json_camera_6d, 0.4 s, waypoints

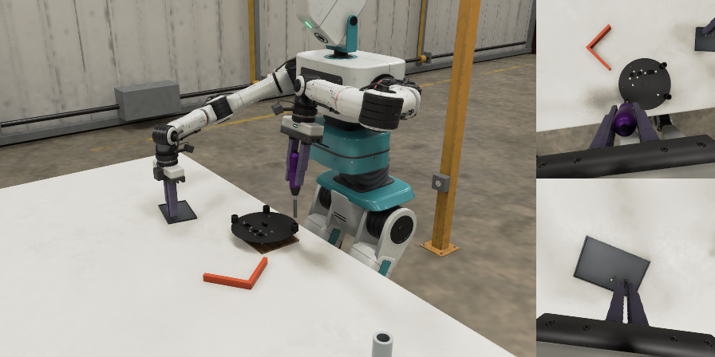R -307 107 1671, 2 93 38, 60 29 -75, 7. L 74 1 1453, -13 95 28, -56 -30 77, 33. Base. Camera 751, -2 -93 -38
{"right": {"position": [-0.307, 0.107, 1.671], "rotation": [0.803, -0.240, 0.545, 0.595, 0.294, -0.748], "gripper": 0.007}, "left": {"position": [0.074, 0.001, 1.453], "rotation": [-0.816, 0.063, -0.574, -0.564, -0.304, 0.768], "gripper": 0.033}, "base": [0.000, 0.000, 0.000]}

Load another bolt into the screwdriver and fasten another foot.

{"right": {"position": [-0.306, 0.117, 1.670], "rotation": [0.597, -0.316, 0.737, 0.802, 0.212, -0.558], "gripper": 0.008}, "left": {"position": [0.073, 0.000, 1.453], "rotation": [-0.816, 0.062, -0.575, -0.564, -0.305, 0.767], "gripper": 0.023}, "base": [0.000, 0.000, 0.000]}
